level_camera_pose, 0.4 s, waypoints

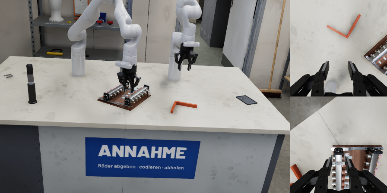R -45 680 1551, 0 100 0, -88 0 47, 35. L 269 594 1716, 0 100 0, -98 0 -22, 49. Camera 1566, 3 42 91, 100 -7 0
R489670638500600500412500547035 L567648679500600500402500478049

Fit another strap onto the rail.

R489672638500600501412500547025
